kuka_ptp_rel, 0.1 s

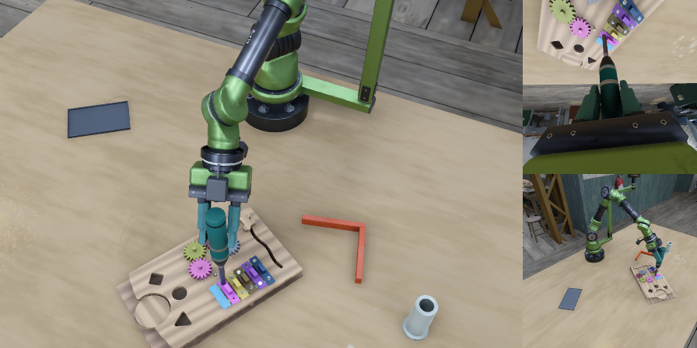R joints -55 24 -54 104 -125 -39 149, 501 117 193, 54 17 -83, -30 95 0, 37. Camera 936 397 993, -57 -26 -78, -42 91 0

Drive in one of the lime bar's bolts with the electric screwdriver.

PTP_REL {A1 0.03, A2 0.13, A3 0.02, A4 -0.15, A5 0.06, A6 -0.08, A7 0.08}
GRIP(0.1)
